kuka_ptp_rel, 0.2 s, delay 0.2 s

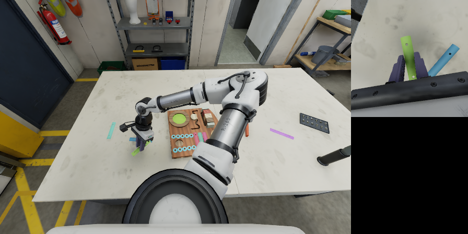R joints 40 102 -111 126 -65 56 -63, 523 174 69, -35 24 -91, 71 70 -8, 21. Torso joints 635. Base. Head 0 52. Camera 245 0 660, 62 0 -79, 0 -100 0

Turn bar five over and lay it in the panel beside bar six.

PTP_REL {A1 3.50, A2 0.41, A3 0.13, A4 -1.18, A5 0.30, A6 5.98, A7 -11.21}
GRIP(16.0)
